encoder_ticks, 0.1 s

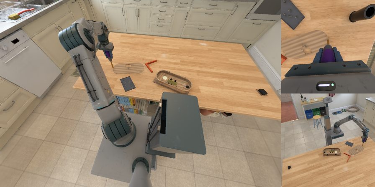R joints 50 45 -26 71 20 68 13, 326 -565 143, 0 -1 -100, 100 1 0, 34. Torso joints 431. Base. Head -80 58. Camera -64 82 667, 9 -52 -85, -99 -17 0
2618,2563,1749,2855,2273,2819,2193,34,431,0,0,2048,1137,2709

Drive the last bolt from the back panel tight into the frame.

2618,2559,1748,2849,2271,2829,2194,24,431,0,0,2048,1138,2709
